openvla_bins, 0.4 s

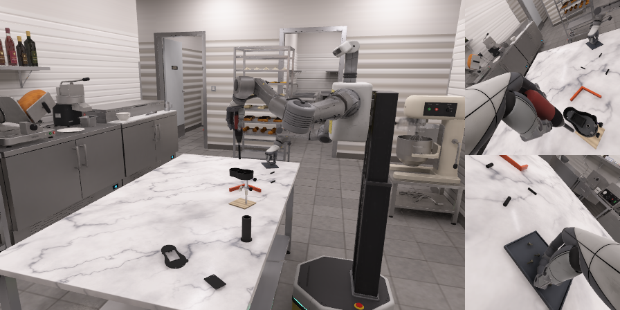R 291 72 2405, -1 97 24, -86 12 -50, 0, tips 19 45 122, 20 57 123, 7 48 69, -11 46 61. L 24 -130 1542, 3 96 27, 41 24 -88, 26, tips 15 -30 134, 27 -74 136, 6 -70 135, -11 -68 131. Base. Camera 1424, 0 -97 -24

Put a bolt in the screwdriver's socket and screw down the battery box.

128 128 128 128 128 128 0 129 128 128 128 128 128 128 128 128 128 128 128 116 105 189 128 144 131 26 128 128 128 128 128 128 128 128 128 128 128 128 128 128 128
